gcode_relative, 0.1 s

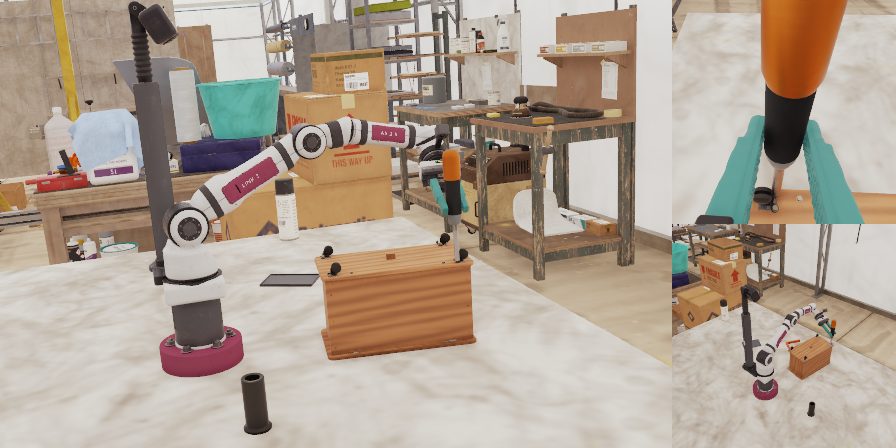R 512 -154 290, -14 -88 -45, -99 16 -2, 29. Camera -60 -1504 608, 23 95 -22, 96 -25 -8

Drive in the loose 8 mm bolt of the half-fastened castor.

G91 G1 X0.0 Y0.0 Z-0.7 A0.0 B0.0 C0.0 S0.4
